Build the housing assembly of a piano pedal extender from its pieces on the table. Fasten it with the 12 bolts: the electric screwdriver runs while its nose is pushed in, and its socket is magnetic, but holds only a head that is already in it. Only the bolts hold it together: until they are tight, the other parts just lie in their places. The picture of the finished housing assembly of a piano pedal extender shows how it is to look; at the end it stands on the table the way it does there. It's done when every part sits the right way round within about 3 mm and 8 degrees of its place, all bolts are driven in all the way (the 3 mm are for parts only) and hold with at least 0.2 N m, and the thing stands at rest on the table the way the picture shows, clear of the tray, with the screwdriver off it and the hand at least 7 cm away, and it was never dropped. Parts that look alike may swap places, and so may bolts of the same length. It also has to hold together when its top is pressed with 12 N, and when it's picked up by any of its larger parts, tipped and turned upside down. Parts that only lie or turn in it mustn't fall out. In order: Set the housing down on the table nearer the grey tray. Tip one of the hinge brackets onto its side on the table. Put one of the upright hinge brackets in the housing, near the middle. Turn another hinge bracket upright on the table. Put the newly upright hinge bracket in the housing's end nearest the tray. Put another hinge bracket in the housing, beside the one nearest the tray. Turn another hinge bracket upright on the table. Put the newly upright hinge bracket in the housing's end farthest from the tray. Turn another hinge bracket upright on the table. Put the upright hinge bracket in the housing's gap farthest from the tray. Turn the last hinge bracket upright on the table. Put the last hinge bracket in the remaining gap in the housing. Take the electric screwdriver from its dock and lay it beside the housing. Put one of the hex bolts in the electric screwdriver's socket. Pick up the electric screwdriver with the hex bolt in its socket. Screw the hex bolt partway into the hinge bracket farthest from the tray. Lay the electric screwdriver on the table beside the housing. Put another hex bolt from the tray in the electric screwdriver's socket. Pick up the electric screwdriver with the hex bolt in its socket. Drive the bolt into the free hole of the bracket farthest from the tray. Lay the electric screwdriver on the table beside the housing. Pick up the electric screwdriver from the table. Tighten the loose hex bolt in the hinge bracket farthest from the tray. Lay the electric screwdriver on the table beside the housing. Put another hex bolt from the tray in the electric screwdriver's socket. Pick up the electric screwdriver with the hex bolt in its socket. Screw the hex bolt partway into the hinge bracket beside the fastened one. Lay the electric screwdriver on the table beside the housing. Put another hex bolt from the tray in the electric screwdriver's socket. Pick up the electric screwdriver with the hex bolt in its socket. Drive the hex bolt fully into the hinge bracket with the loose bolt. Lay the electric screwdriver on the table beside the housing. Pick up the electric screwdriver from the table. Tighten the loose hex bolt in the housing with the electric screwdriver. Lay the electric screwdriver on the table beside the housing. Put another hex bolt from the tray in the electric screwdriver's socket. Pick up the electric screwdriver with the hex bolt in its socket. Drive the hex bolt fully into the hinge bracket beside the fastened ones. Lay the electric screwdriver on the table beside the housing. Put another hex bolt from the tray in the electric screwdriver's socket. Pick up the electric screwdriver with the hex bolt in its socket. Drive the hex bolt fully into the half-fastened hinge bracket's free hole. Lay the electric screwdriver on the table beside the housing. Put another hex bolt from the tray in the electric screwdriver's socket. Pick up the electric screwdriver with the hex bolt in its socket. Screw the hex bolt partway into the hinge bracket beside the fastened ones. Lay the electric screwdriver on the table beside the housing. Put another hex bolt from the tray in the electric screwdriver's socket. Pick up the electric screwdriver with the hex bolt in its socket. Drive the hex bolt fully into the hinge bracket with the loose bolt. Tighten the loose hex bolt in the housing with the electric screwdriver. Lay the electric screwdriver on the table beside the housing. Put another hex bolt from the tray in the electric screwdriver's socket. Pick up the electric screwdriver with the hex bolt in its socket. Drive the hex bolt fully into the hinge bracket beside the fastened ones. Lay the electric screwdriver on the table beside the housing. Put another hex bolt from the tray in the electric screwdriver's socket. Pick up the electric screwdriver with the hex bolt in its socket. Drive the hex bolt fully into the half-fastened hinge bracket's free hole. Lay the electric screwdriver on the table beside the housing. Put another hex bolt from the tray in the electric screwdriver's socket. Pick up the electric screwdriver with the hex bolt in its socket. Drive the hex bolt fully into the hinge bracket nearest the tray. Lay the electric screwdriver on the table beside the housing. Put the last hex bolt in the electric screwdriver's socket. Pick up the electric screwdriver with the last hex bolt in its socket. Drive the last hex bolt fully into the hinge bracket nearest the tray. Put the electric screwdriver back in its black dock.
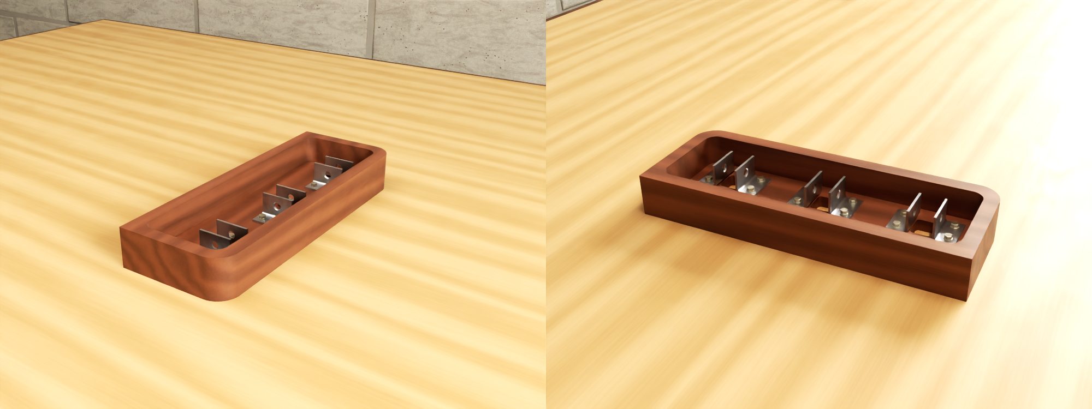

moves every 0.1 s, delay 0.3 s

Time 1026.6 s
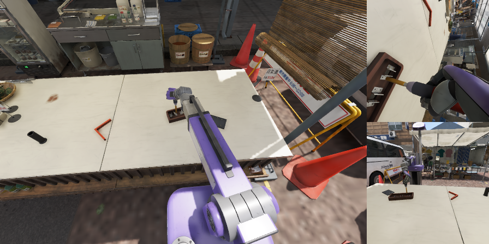C554 R483677431522573565403513519013t515532621i521559622m505560621r487556620l472558608e506632371 E495554

R502512499502500501500
R501510500
R501506499
R501503499
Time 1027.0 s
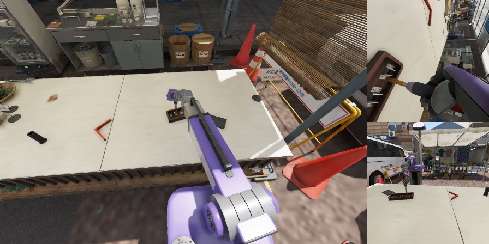C554 R484680431521570568402510520013t515532621i521559622m505560621r487556620l472558608e507636370 E495554

hold
R501499499
hold
hold
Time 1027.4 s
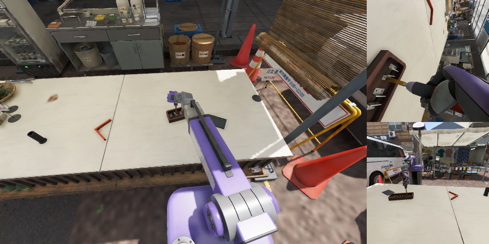C554 R484683431520570568402509520013t515532621i521559622m505560621r487556620l472558608e508639370 E495554

hold
hold
hold
hold
hold
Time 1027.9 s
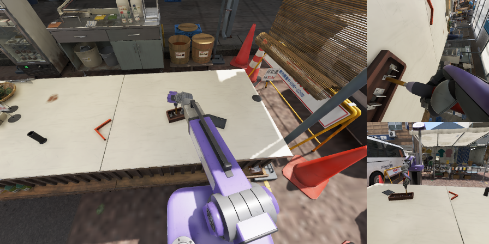C554 R484684431520570568402509520013t515532621i521559622m505560621r487556620l472558608e508639370 E495554

hold
hold
hold
hold
hold
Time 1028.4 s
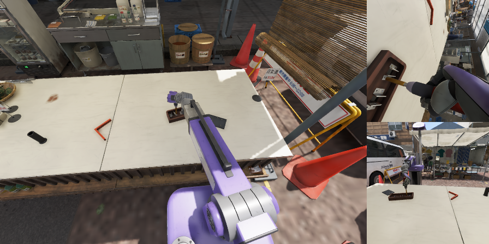C554 R484684431520570568402509520013t515532621i521559622m505560621r487556620l472558608e508639370 E495554

hold
hold
hold
Ri500492498
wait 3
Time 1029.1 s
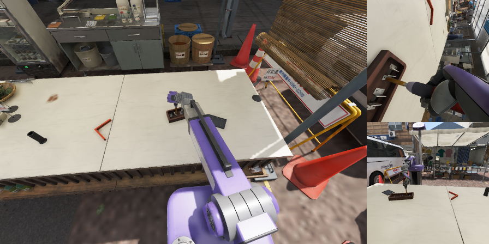C554 R484684431520570568402509520013t515532621i521559622m505560621r487556620l472558608e508639370 E495554

hold
hold
hold
hold
hold
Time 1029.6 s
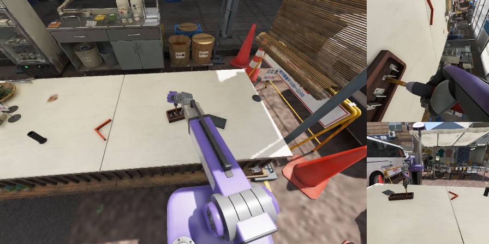C554 R484684431520570568402509520013t515532621i522559622m505560621r487556620l472558608e508639370 E495554

hold
Rt502513496
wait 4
Rt502512496i499491497
R500499499
R500500500
R500500500
Rl500499500
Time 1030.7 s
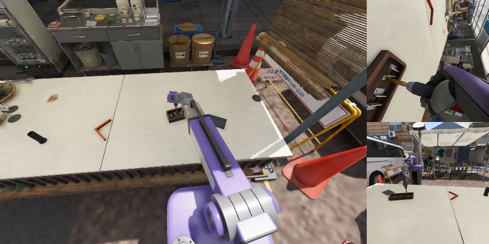C554 R484684431520570568402509520013t515532621i522560622m505560621r487556620l472558608e508639370 E495554

hold
R501499499
hold
R501499499
R501499499
